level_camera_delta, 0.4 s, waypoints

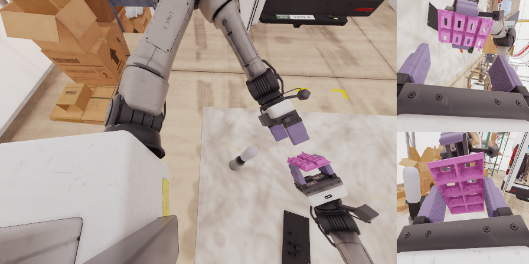R 316 389 77, -43 -35 84, 89 -31 32, 60. L 267 360 152, 43 34 -84, -16 -88 -44, 94. Base. Camera 1375, 0 91 42, 100 0 0

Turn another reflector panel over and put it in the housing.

R500500500500500500494 L527521448499500501500 B500500500
